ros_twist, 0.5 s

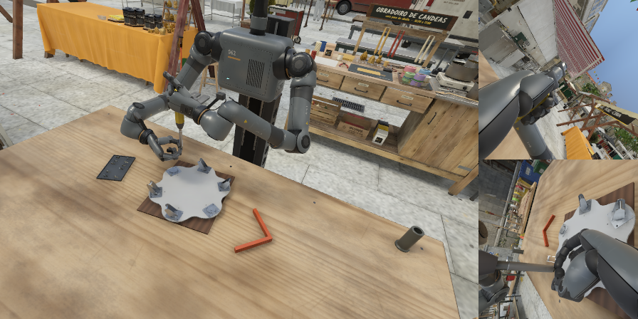R 477 -65 140, -61 79 0, 69 53 -49, 0, tips 17 39 107, 24 52 108, 6 44 69, -13 41 61. L 435 -106 369, -69 -70 16, -72 68 -15, 0, tips 69 -94 79, 24 -42 75, 6 -40 73, -13 -37 69. Camera 1036 405 690, -72 -30 -63, -46 88 11

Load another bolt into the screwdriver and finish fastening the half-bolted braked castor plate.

right_twist: {linear: {x: 0.003, y: -0.008, z: -0.002}, angular: {x: 0.00, y: 0.00, z: 0.00}}
right_gripper: {position: 0.000}
right_thumb: {thumb_x: 0.000, thumb_y: 0.000, thumb_z: 0.000}
right_index: {index_x: 0.000, index_y: 0.000, index_z: 0.000}
right_middle: {middle_x: 0.000, middle_y: 0.000, middle_z: 0.000}
right_ring: {ring_x: 0.000, ring_y: 0.000, ring_z: 0.000}
left_twist: {linear: {x: 0.000, y: 0.000, z: 0.000}, angular: {x: 0.00, y: 0.00, z: 0.00}}
left_gripper: {position: 0.000}
left_thumb: {thumb_x: 0.000, thumb_y: 0.000, thumb_z: 0.000}
left_index: {index_x: 0.000, index_y: 0.000, index_z: 0.000}
left_middle: {middle_x: 0.000, middle_y: 0.000, middle_z: 0.000}
left_ring: {ring_x: 0.000, ring_y: 0.000, ring_z: 0.000}
